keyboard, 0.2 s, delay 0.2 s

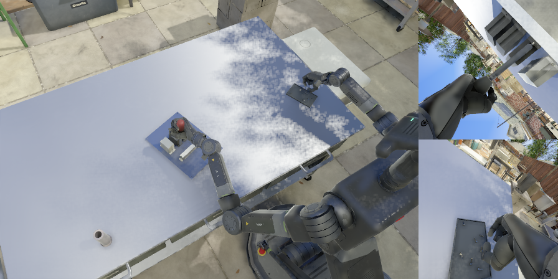R 577 1202 1024, -10 99 0, -42 -5 90, 5, tips 18 32 107, 18 62 108, 6 43 74, -10 40 66, -21 39 60. L -140 1082 669, -100 3 -1, 0 -10 -100, 0, tips 35 -62 103, 20 -36 71, 5 -34 71, -9 -30 67, -21 -29 65. Base. Camera 1244, 4 87 50, 100 -4 0

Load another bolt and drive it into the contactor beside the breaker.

L> d1 ring 0 1 -1
